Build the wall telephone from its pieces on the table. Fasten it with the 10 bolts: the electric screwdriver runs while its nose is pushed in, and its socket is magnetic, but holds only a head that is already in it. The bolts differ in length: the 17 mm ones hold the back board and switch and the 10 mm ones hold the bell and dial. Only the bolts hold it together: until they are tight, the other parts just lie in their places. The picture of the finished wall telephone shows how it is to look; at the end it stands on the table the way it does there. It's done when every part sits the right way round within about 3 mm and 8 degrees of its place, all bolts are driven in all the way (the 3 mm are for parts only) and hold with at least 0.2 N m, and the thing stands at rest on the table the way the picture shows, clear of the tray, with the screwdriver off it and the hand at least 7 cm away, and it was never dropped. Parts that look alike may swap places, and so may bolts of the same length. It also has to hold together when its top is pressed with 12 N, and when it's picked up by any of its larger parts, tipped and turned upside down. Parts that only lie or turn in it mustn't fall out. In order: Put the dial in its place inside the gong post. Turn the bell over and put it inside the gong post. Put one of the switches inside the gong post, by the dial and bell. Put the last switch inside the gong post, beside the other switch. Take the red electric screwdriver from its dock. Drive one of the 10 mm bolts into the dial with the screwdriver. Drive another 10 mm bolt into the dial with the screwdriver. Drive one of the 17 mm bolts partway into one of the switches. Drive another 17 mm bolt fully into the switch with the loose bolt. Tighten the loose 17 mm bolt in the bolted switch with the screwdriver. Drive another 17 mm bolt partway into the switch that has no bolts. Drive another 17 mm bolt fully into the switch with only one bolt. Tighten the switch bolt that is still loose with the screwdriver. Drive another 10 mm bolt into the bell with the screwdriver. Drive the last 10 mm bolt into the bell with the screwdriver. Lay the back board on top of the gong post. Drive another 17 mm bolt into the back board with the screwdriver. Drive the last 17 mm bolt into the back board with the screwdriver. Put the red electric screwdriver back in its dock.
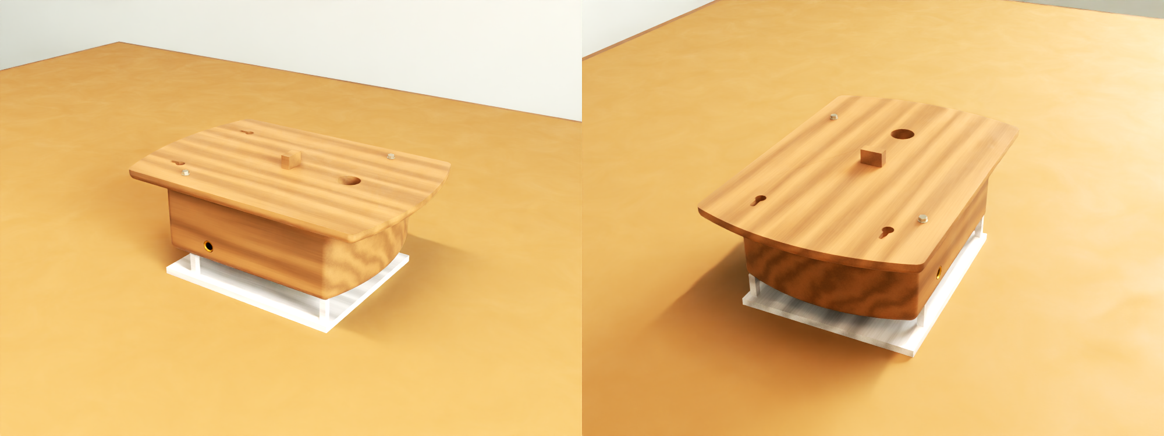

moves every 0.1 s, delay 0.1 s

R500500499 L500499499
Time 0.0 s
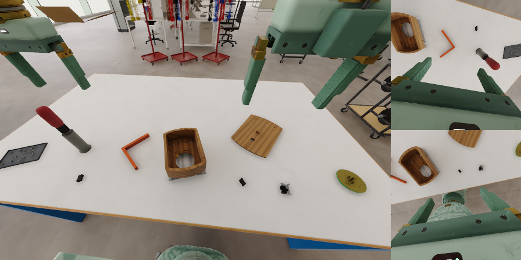C547 R538533297500600500600500491110e603493270 L417541325500600500400500508110e377509269 E506548

hold
hold
R500499500 L500500500
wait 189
R500499499 L500498499
R500493498 L500492498e501491497
R500484497501500500500 L500484498501500500500
R500478497e498482497 L500478497e502473494
R500478499e498480498 L500478499e503469494
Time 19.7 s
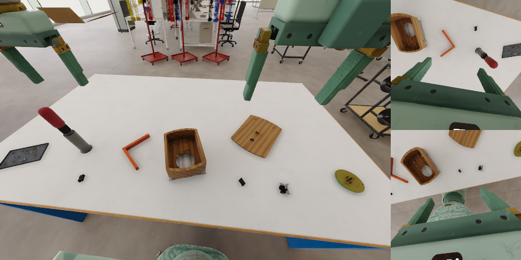C547 R538530298500600500600500491110e602491270 L417538326501600501400500508110e379505268 E506548

R500482501e499480499 L500481500e502474497
R501491501499500500500 L500492501499500500500
hold
R500501502
hold
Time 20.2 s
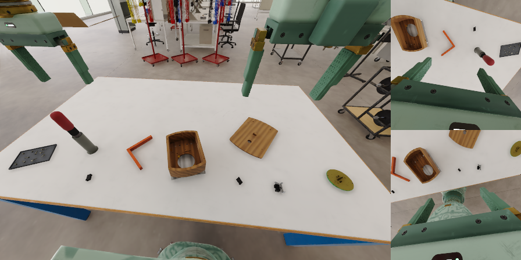C547 R538532302500600499600500491110e602493272 L417540329500600500400500509110e380505271 E506548

hold
hold
hold
hold
hold
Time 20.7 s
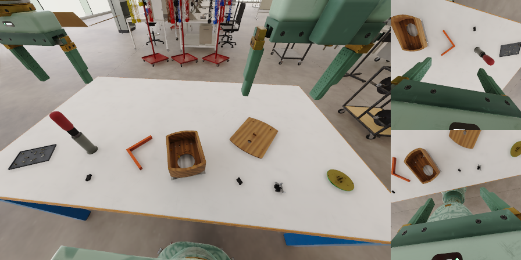C547 R538531302500600500600500491110e602493272 L417539329500600500400500509110e380505271 E506548

hold
hold
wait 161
L505504500500506500460
L513512501500516500460
L520519503500526500460
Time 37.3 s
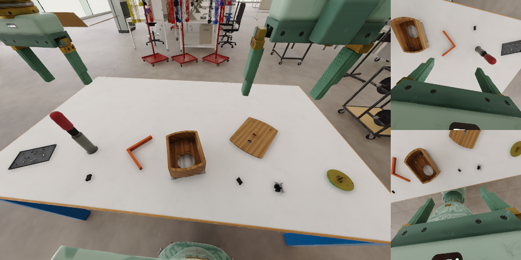C547 R538531302500600500600500491110e602493272 L420542329500600500402500520070e380506272 E506548

L525523504500532500480
L527525503500535500500
L528525503500536500500
L529525503501536499500
L529525503501536499500
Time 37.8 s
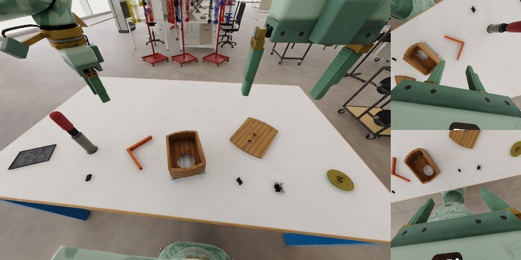C547 R538531302500600500600500491110e602493272 L433554332500600499430500571050e383512280 E506548

L528525503500536500500
L527525503500536500500
L527525503500535499500
L527525503500535499500
L524522503501531499500
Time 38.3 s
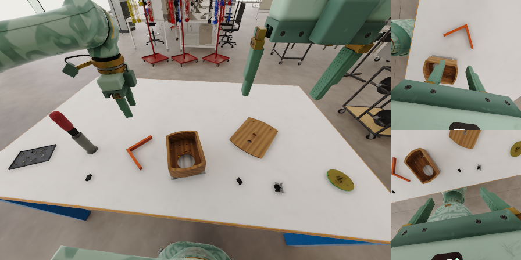C547 R538531302500600500600500491110e602493272 L449569334500600499491501600050e390522291 E506548

L519517503501523500500
L512510502500515500500
L506505501500509500500
L503502500
hold
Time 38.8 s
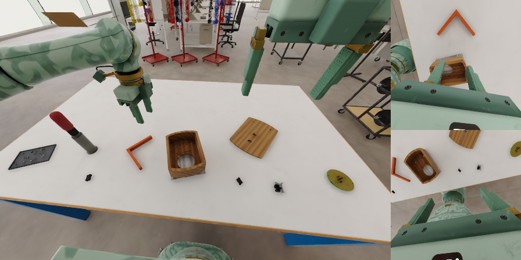C547 R538531302500600500600500491110e602493272 L457576335499600499525501597050e396528297 E506548

hold
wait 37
R500500499
R498501499499500502500
R495502498498500504500
R492503497497500506500
